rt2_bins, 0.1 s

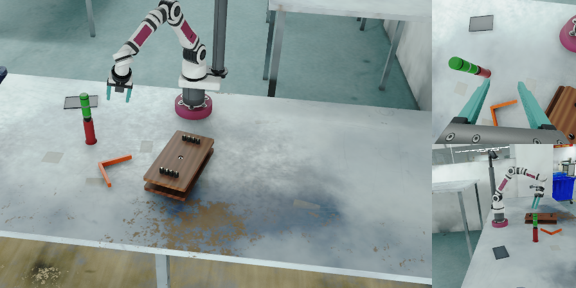R 319 -243 236, -37 -26 -89, -22 96 -19, 58. Camera 1758 244 1191, -79 -6 -62, -11 99 4

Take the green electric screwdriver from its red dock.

0 127 111 133 135 115 116 69
